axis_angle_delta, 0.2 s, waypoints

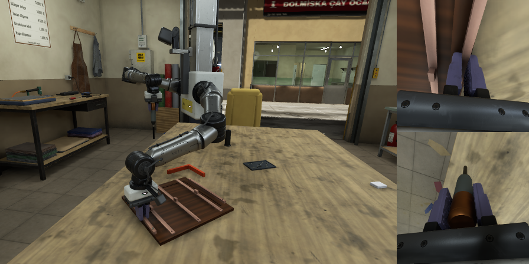R 301 -11 1022, 0 -21 -98, -100 0 0, 30. L 461 691 785, 0 0 -100, 97 26 0, 8. Base. Camera 529 1366 1235, -35 -90 -25, -94 35 2

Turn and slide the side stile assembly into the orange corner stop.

right position: 0.0 0.0 0.1; gripper: 0.0
left position: -0.9 1.7 0.0; rotation: 0.00 0.01 1.00 9.0; gripper: 0.0
base: 0.0 0.0 0.0
